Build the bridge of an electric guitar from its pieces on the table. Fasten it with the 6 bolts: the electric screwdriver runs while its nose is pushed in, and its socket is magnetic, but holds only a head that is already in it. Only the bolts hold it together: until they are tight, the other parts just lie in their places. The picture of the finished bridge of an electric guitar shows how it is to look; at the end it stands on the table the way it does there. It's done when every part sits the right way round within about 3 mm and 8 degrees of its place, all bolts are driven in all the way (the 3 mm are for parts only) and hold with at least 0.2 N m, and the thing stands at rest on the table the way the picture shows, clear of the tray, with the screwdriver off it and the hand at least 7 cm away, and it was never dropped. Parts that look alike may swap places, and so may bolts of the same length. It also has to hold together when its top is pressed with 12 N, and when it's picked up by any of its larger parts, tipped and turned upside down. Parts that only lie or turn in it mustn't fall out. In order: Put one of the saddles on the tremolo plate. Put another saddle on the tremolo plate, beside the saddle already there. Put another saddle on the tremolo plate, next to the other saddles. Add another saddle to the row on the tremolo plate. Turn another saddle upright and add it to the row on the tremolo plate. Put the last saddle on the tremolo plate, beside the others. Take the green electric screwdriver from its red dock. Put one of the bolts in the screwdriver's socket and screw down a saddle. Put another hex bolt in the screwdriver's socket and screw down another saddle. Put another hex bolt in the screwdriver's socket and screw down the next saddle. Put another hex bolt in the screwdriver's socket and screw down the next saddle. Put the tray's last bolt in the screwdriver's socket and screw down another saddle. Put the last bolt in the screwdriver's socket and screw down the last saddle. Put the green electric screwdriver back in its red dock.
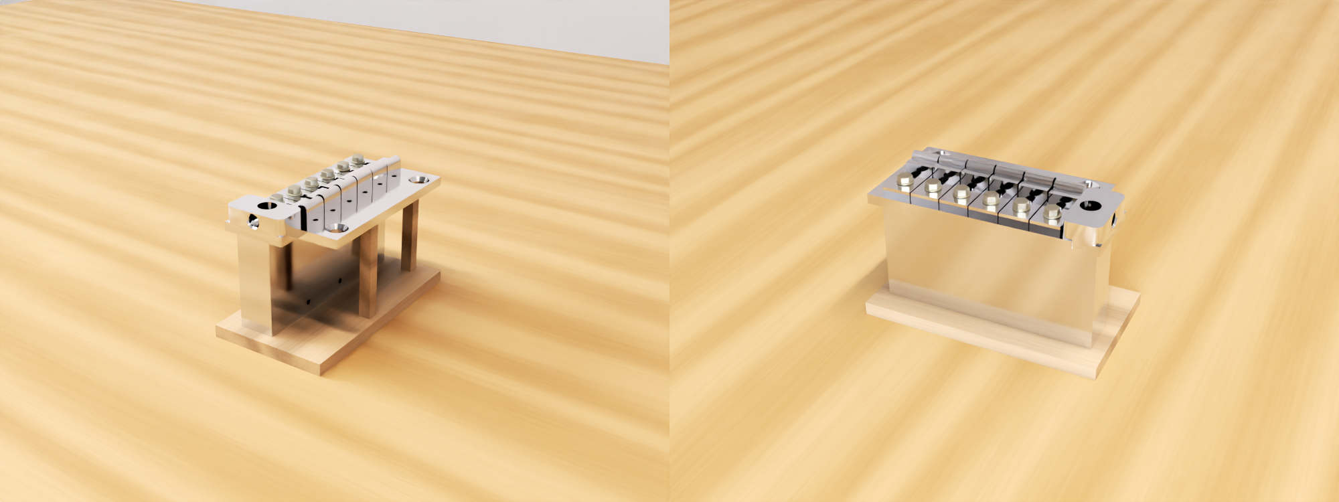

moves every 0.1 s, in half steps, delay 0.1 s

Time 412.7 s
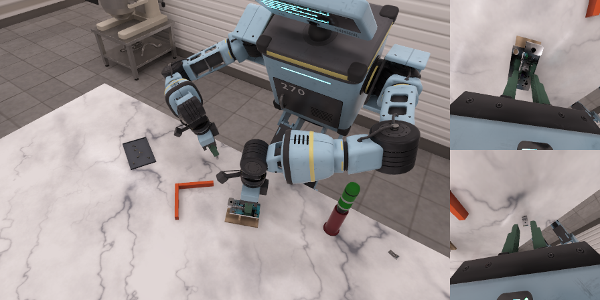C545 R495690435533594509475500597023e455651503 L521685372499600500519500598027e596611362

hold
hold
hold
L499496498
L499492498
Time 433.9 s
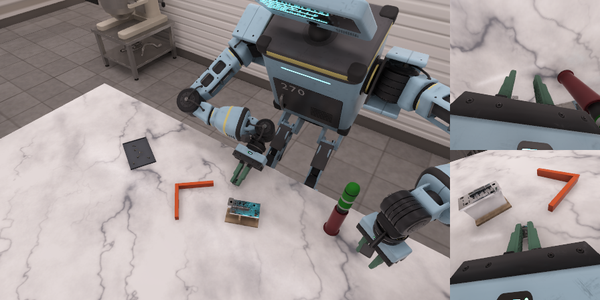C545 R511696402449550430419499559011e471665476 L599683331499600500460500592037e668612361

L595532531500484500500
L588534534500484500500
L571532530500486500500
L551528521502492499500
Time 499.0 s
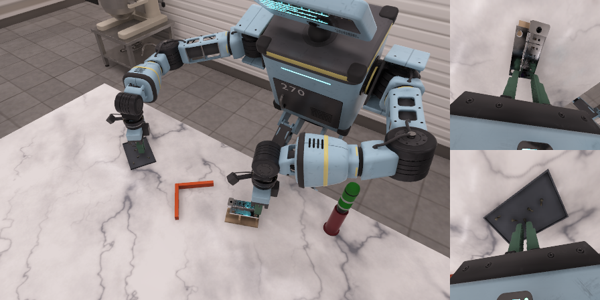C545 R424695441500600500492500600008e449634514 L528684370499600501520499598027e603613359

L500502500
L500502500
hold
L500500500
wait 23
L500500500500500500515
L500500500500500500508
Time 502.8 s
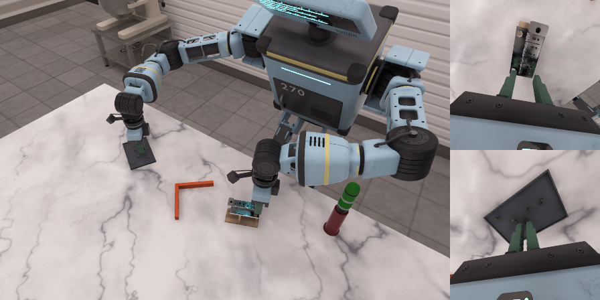C545 R424695441500600500492500600008e449634514 L528683370499600501520500598035e604612359

hold
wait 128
L500498500
L500494500
L504488499500500500525
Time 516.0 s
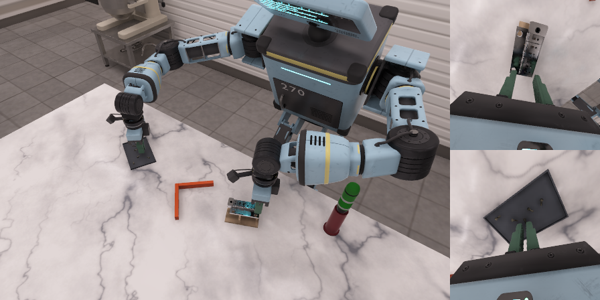C545 R424695441500600500492500600008e449634514 L528682370499600501520499598035e604612359

L514478499
L527466496500498500500
L545454492
L562446488499498498500
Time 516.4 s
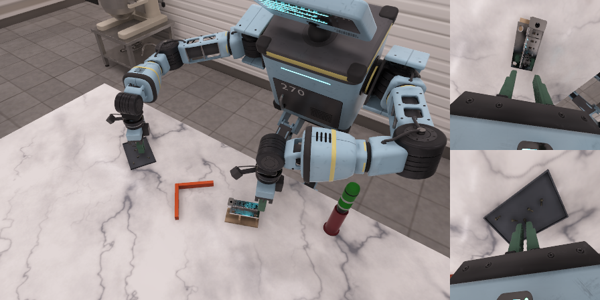C545 R424695441500600500492500600008e449634514 L531677370499600501519500598035e607609358

L577440486500496500500
L584436485502496499500
L587436486502496499500
L585438487502496499500e587468501
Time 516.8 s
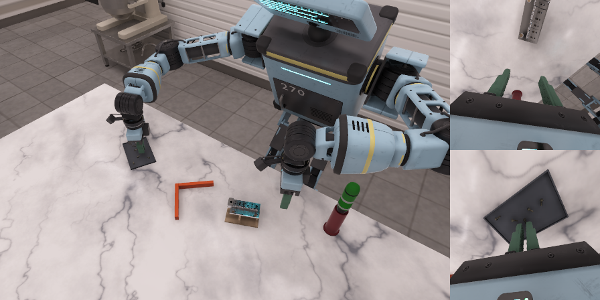C545 R424695441500600500492500600008e449634514 L547664367499600500517500599060e623603355

Re500500500 L583434484499496498500
L581432485499496498500
L584438488502496499500e582484515
L582436489502496499500
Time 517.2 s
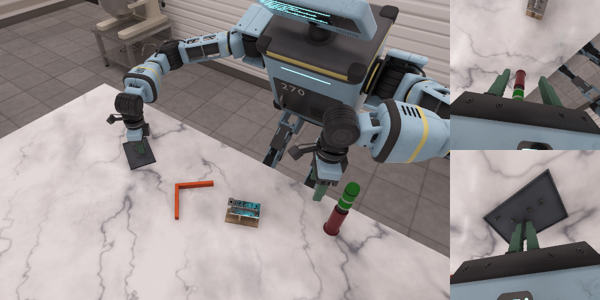C545 R424696441500600500492500600008e449634514 L563652364499600500514500599060e642598356

L578446490502496499500
L568456491
L548476492500498497500
L528496493
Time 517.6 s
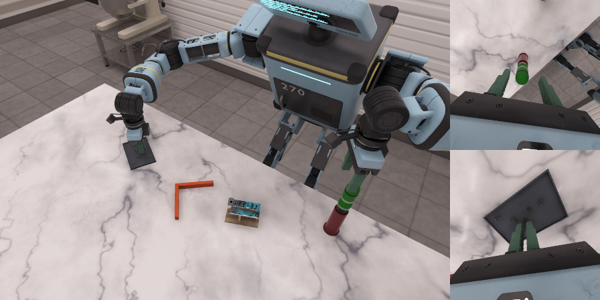C545 R424695441500600500492500600008e449634514 L582639362499600500511500599060e658596360

L513510497
L503514500500498500500
hold
L500502500500500500500
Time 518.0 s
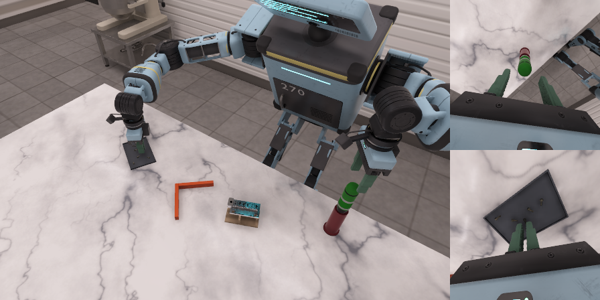C545 R424695441500600500492500600008e449634514 L586639361500600500510500599060e662597361

hold
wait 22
L500502500
L500508500
L499516498
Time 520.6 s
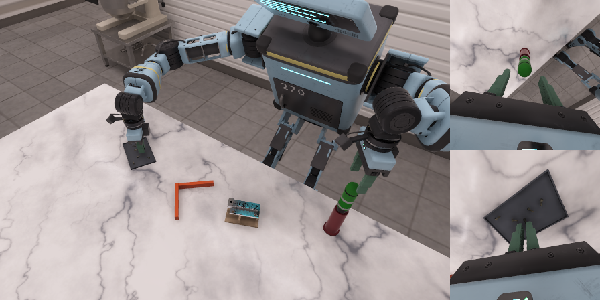C545 R424695441500600500492500600008e449634514 L586640361500600500510500599060e662597361

L500530497
L500544497e504512499
L500556500
L498560501
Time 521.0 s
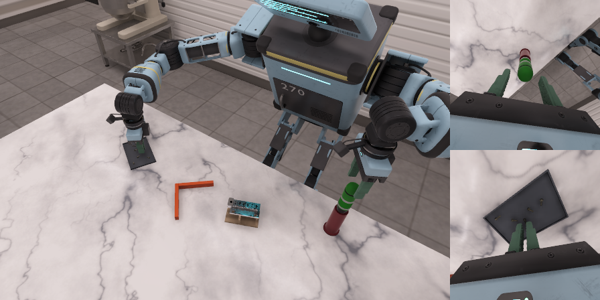C545 R424695441500600500492500600008e449634514 L585645361500600500510500599060e662599361

L497562500
L497554500
L498540501
L500524500
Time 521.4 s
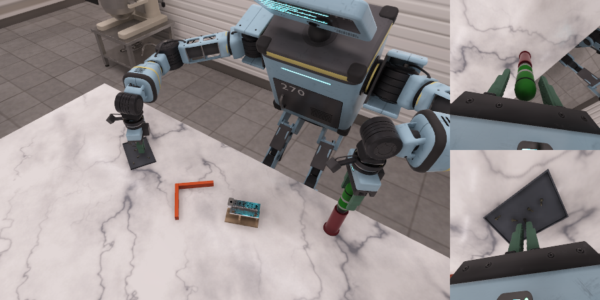C545 R424695441500600500492500600008e449634514 L585659361500600500510500599060e662604360

L500512500
hold
hold
L500500500500500500460
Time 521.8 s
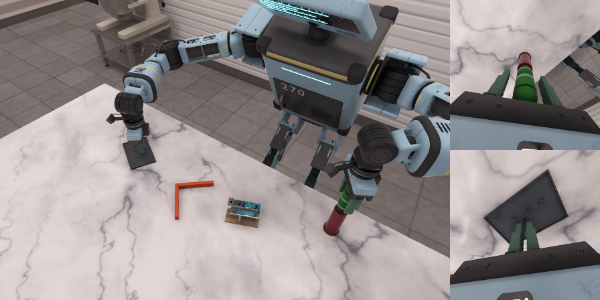C545 R424695441500600500492500600008e449634514 L585662361500600500510500599060e662606359

L500500500500500500460
L500500500500500500460
L500500500500500500460
hold
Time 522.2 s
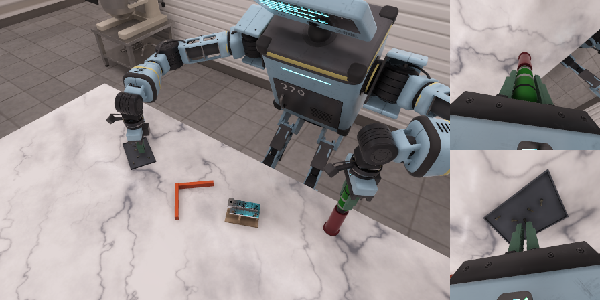C545 R424695441500600500492500600008e449634514 L585662361500600500510500599035e662606359

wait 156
R500502500500498500500
R501506502500492500500
R501510502500490500500
R498512501500492500500
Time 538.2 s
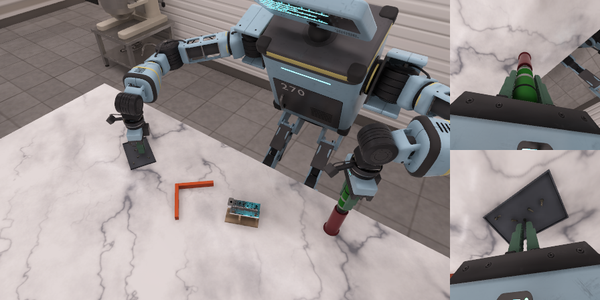C545 R424696441500600500489500599008e449634514 L585662361500600500510500599035e662606359

R497512500
R500508500
R502504499
R500500500
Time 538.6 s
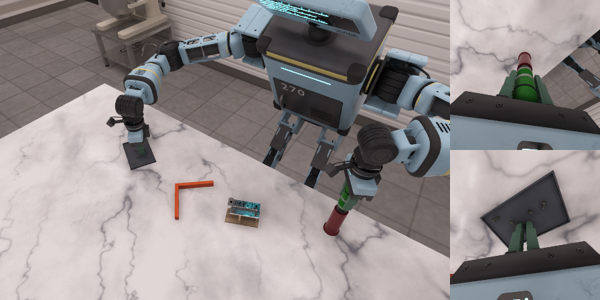C545 R424698441500600500486500599008e449635514 L585662361500600500510500599035e662606359

hold
hold
hold
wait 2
R500500500500500500492
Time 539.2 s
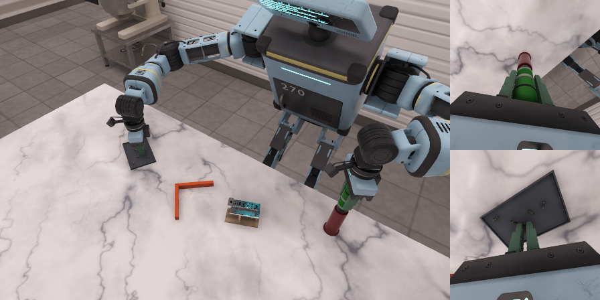C545 R424698441500600500486500599008e449635514 L585662361500600500510500599035e662606359

hold
hold
hold
R500498500
R500496500
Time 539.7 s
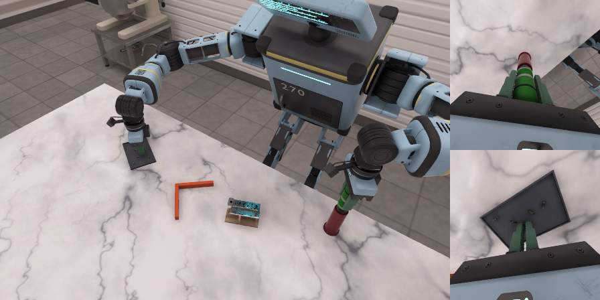C545 R424698441500600500486500599006e449635514 L585662361500600500510500599035e662606359

R503492500
R502488499
R499488498
R499490498
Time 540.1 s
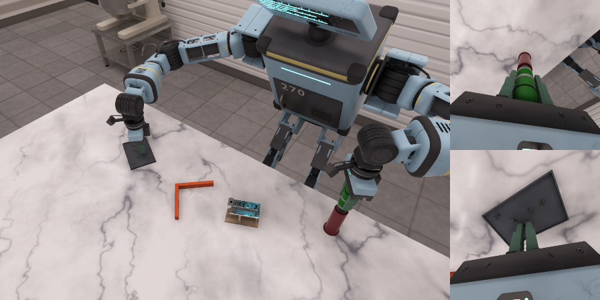C545 R424696441500600500486500599006e449635514 L585662361500600500510500599035e662606359

R500494500
R500496500
hold
hold
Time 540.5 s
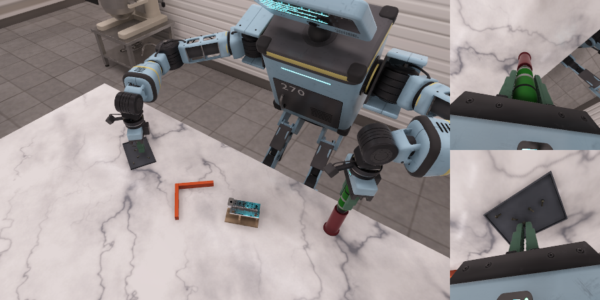C545 R424695441500600500486500599006e449634514 L585662361500600500510500599035e662606359

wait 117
R500502500
R500504500
R500508500
R500508500
R501508502
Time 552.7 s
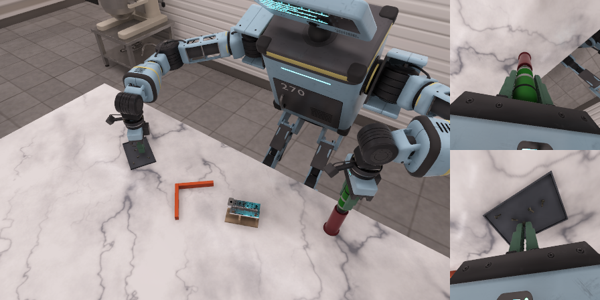C545 R424695441500600500486500599006e449635514 L585662361500600500510500599035e662606359

R501506502
R500506503
R500504500
R500504500
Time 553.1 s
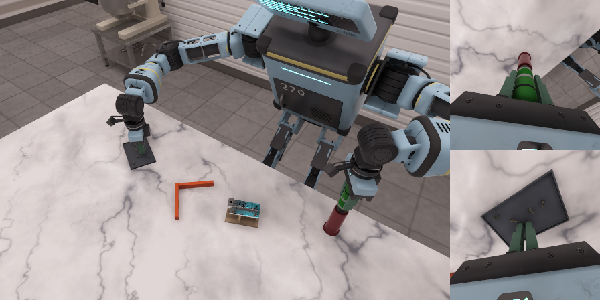C545 R424697441500600500486500599006e449635514 L585662361500600500510500599035e662606359

hold
R499502498
R499502498
R502502499
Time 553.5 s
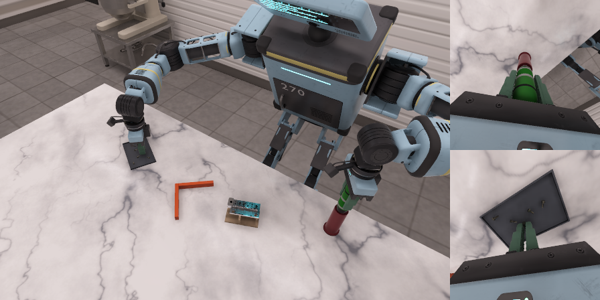C545 R424698441500600500486500599006e449635514 L585662361500600500510500599035e662606359

R502502499
R500502500
R500504500
R500506500
R500500500
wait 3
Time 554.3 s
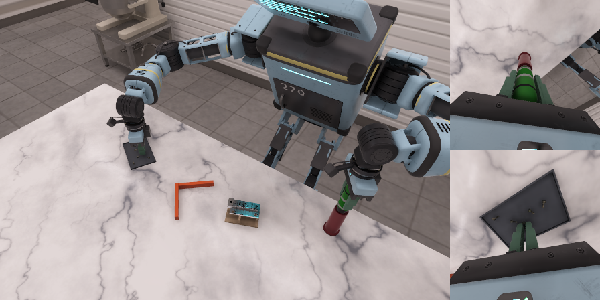C545 R424698441500600500486500599006e449635514 L585662361500600500510500599035e662606359

hold
hold
R500500500500500500515
R500500500500500500505
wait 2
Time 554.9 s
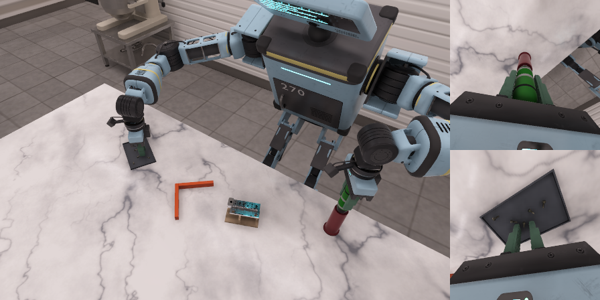C545 R424698441500600500486500599012e449635514 L585662361500600500510500599035e662606359

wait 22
R502498499
R502496499
R502492499
R502490499
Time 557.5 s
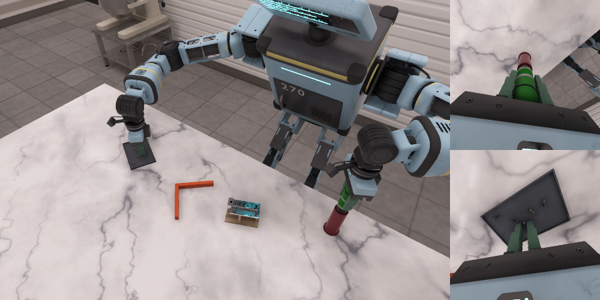C545 R425697441500600500486500599011e449635514 L585662361500600500510500599035e662606359

R503490500500502500500
R503494500
R503496500
hold
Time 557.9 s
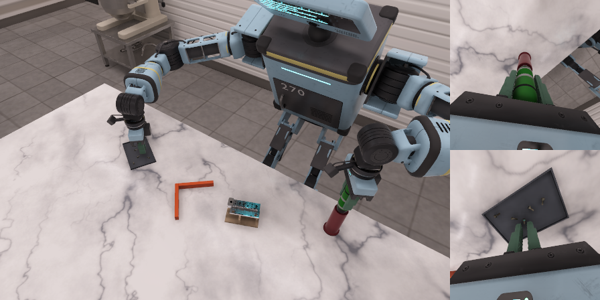C545 R425696441500600500486500599011e449635514 L585662361500600500510500599035e662606359

hold
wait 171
R500500500500504500500
R500502500500512500500
R500504500500522500500
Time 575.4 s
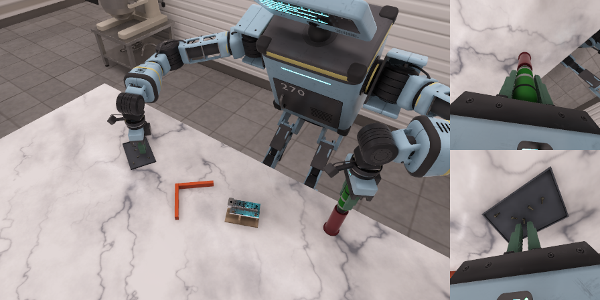C545 R425695441500600500488500599011e449635514 L585662361500600500510500599035e662606359

R499504498500528500500
R499504498500526500500
hold
R500502500500504500500
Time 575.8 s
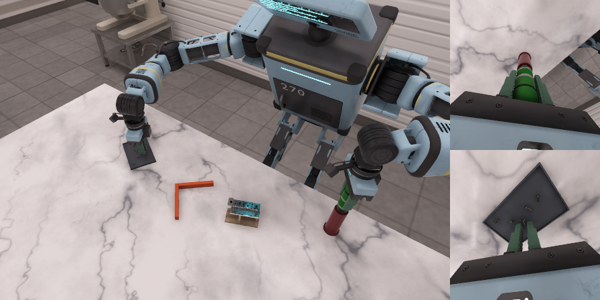C545 R425696441500600500507500600011e449635514 L585662361500600500510500599035e662606359

hold
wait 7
R502502499
R502504499
R502506499
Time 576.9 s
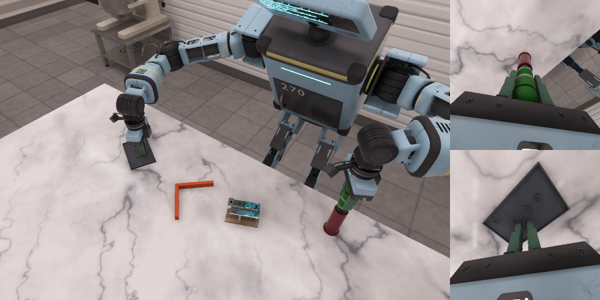C545 R425696441500600500507500600011e449636514 L585662361500600500510500599035e662606359

R500508497
R500508497
R500506500
hold
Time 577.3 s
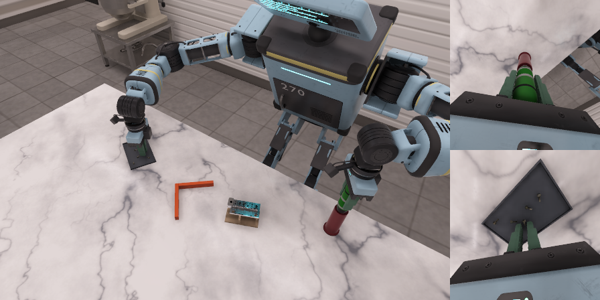C545 R425698440500600500507500600011e449636513 L585662361500600500510500599035e662606359

R498502501
R500504500
R501504502
R500500500
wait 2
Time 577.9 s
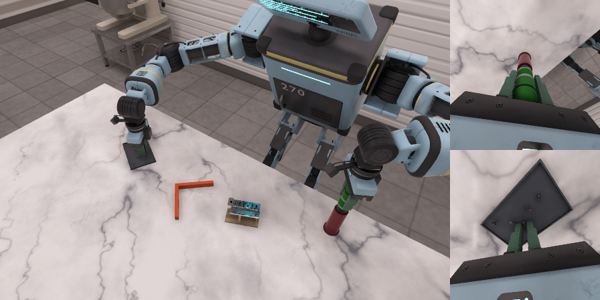C545 R425698440500600500507500600011e449636513 L585662361500600500510500599035e662606359

hold
hold
hold
R500500500500500500489
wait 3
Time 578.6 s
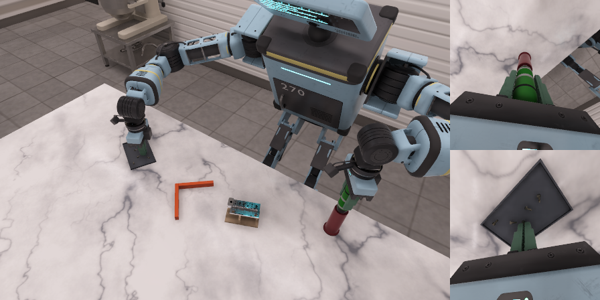C545 R425698440500600500507500600002e449636513 L585662361500600500510500599035e662606359

hold
R501498502
R501494502
R500488500
R500486500
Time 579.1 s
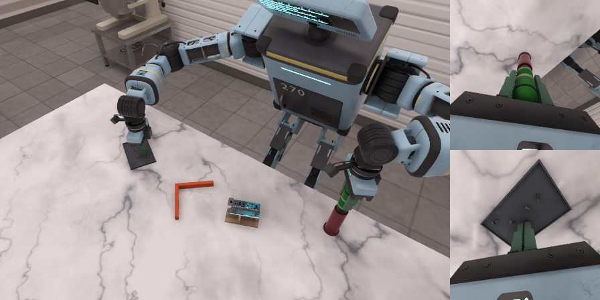C545 R425698441500600500507500600002e449636514 L585662361500600500510500599035e662606359

R500488500
R500490500
hold
hold
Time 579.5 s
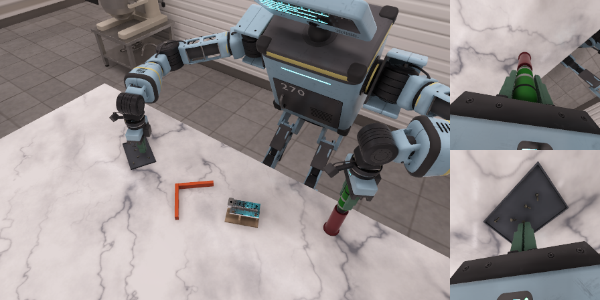C545 R425695441500600500507500600002e449635514 L585662361500600500510500599035e662606359

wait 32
R502498499 L500496500
R500492497 L500486500
R505486493499506498500 L500468500
R514482491496518495500 L499448498
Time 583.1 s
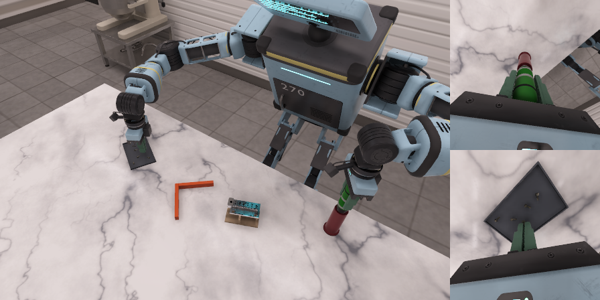C545 R426694440500600500507500600002e449635514 L585661361500600500510500599035e662605359

R521480485492532491500 L497436497
R531482477490548488500 L496430495
R538486471487558485500 L497428497
R541490468488562482500 L500428500e494468505
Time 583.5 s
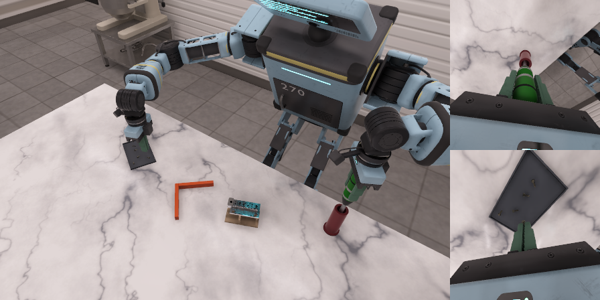C545 R430690437505600494530504595002e449635514 L585649360500600500510500599035e662601360

R540490470488564479500 L500432503
R541488471488564476500 L497444503500502500500
R541490474491564474500 L485458507500510500500
R541490474491564471500e500502513 L463474515500520500500
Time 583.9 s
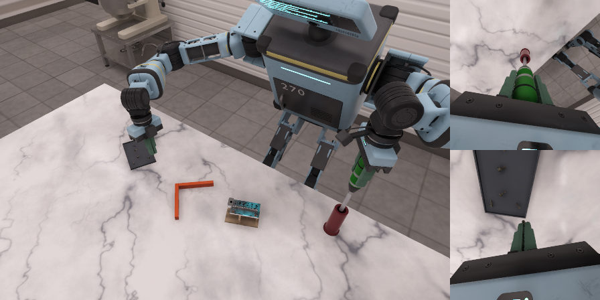C545 R439688430514597481571504570002e450637516 L584635360500600500511500599035e660596361

R540490473493562469500 L439488524500530500500e440478490
R537490472495562468500 L417498532500540500500
R538490471496560464500 L406502536500548500500
R541494474498558463500 L402508542500552500500
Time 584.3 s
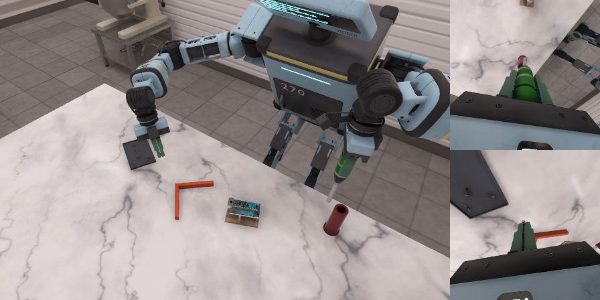C545 R448686424523592467594487530002e450637518 L572631365500600500532500595035e648591359

R541492474499558462500 L402508542500552500500e399490500
R541492477501556457500 L400506539501550502500
R538490477503554456500 L397504538500550503500
R538494477503554456500 L394504538498552501500
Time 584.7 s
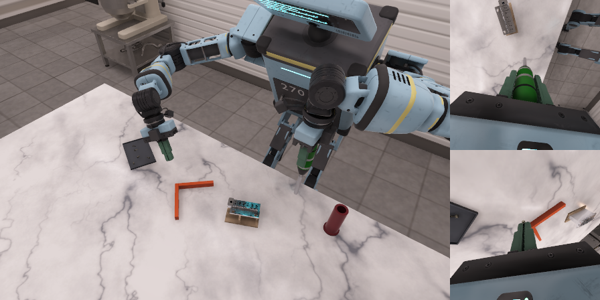C545 R456684419532584455591460489002e451640520 L551633374501600501565499576035e625590358

R539496478503552453500 L395504540498552501500e394498528
R540494480506550451500 L401504540500550500500
R544494482508548450500 L405504539500550500500
R544496482508546450500 L410504538501548502500
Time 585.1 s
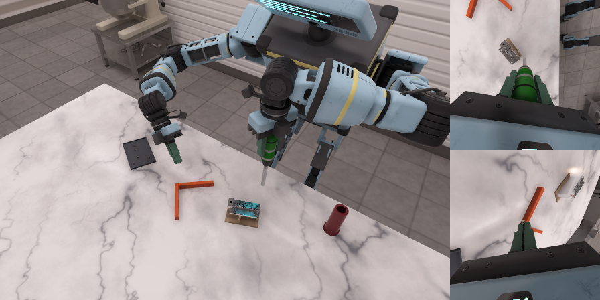C545 R465683414539573444561434456002e452642521 L528635382501600501589499545035e602590364

R543496480508544447500e502508506 L421500534500542503500
R545494479511542444500 L438500525498534501500
R548494479511540444500 L460500515498522501500
R548496479513538443500 L483498504
